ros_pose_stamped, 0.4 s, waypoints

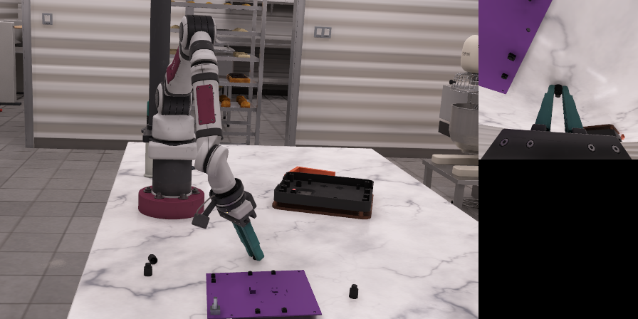R 175 -342 18, 42 25 -87, -50 87 1, 15. Camera -8 -1574 498, 11 97 -22, 99 -10 5
pose: {position: {x: 0.1750, y: -0.3422, z: 0.0177}, orientation: {x: -0.249, y: 0.935, z: 0.068, w: 0.244}}
gripper: {position: 0.0153}

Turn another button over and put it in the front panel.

pose: {position: {x: 0.1873, y: -0.3346, z: 0.0394}, orientation: {x: -0.278, y: 0.938, z: 0.060, w: 0.199}}
gripper: {position: 0.0094}
